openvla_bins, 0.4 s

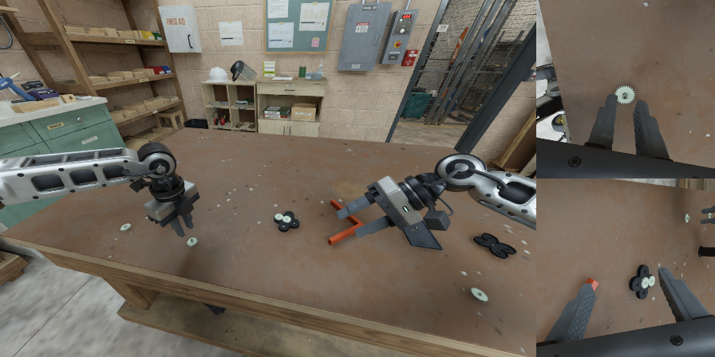R 196 104 418, -71 55 45, -70 -61 -37, 70. L -225 134 482, 0 82 58, 45 -51 73, 20. Base. Camera 448, 0 -82 -57

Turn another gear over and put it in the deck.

128 128 128 128 128 128 163 132 145 138 128 128 128 53 128 128 128
